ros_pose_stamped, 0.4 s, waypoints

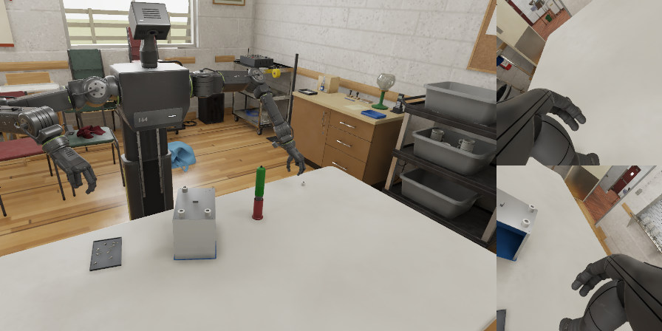R 453 -330 317, 0 0 -100, 82 57 0, 36, tips 12 15 104, 20 64 106, 5 64 105, -8 34 55, -18 33 50. L 323 569 98, -3 -4 -100, -90 -43 4, 37, tips 12 -15 104, 20 -65 105, 5 -64 105, -9 -34 55, -18 -33 50. Base. Camera 1346 -381 791, -75 50 -44, 53 84 5
right_pose: {position: {x: 0.4526, y: -0.3297, z: 0.3170}, orientation: {x: -0.462, y: -0.887, z: 0.001, w: 0.001}}
right_gripper: {position: 0.0360}
right_thumb: {thumb_x: 0.0122, thumb_y: 0.0152, thumb_z: 0.1043}
right_index: {index_x: 0.0203, index_y: 0.0636, index_z: 0.1056}
right_middle: {middle_x: 0.0053, middle_y: 0.0640, middle_z: 0.1052}
right_ring: {ring_x: -0.0080, ring_y: 0.0337, ring_z: 0.0550}
right_little: {little_x: -0.0182, little_y: 0.0333, little_z: 0.0497}
left_pose: {position: {x: 0.3233, y: 0.5691, z: 0.0976}, orientation: {x: 0.847, y: -0.532, z: -0.001, w: 0.023}}
left_gripper: {position: 0.0375}
left_thumb: {thumb_x: 0.0122, thumb_y: -0.0146, thumb_z: 0.1040}
left_index: {index_x: 0.0198, index_y: -0.0649, index_z: 0.1048}
left_middle: {middle_x: 0.0051, middle_y: -0.0645, middle_z: 0.1052}
left_ring: {ring_x: -0.0086, ring_y: -0.0337, ring_z: 0.0553}
left_little: {little_x: -0.0180, little_y: -0.0327, little_z: 0.0501}
base: {forward: 0.0000, left: 0.0000, turn_left: 0.000}

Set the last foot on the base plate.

right_pose: {position: {x: 0.4526, y: -0.3297, z: 0.3169}, orientation: {x: -0.462, y: -0.887, z: 0.000, w: 0.002}}
right_gripper: {position: 0.0362}
right_thumb: {thumb_x: 0.0122, thumb_y: 0.0153, thumb_z: 0.1043}
right_index: {index_x: 0.0202, index_y: 0.0635, index_z: 0.1056}
right_middle: {middle_x: 0.0053, middle_y: 0.0644, middle_z: 0.1053}
right_ring: {ring_x: -0.0080, ring_y: 0.0339, ring_z: 0.0549}
right_little: {little_x: -0.0181, little_y: 0.0333, little_z: 0.0497}
left_pose: {position: {x: 0.3201, y: 0.6326, z: 0.0675}, orientation: {x: 0.954, y: -0.299, z: -0.011, w: 0.022}}
left_thumb: {thumb_x: 0.0123, thumb_y: -0.0143, thumb_z: 0.1041}
left_index: {index_x: 0.0197, index_y: -0.0650, index_z: 0.1048}
left_middle: {middle_x: 0.0051, middle_y: -0.0642, middle_z: 0.1051}
left_ring: {ring_x: -0.0087, ring_y: -0.0344, ring_z: 0.0546}
left_little: {little_x: -0.0178, little_y: -0.0327, little_z: 0.0503}
base: {forward: 0.0000, left: -0.0001, turn_left: 0.000}
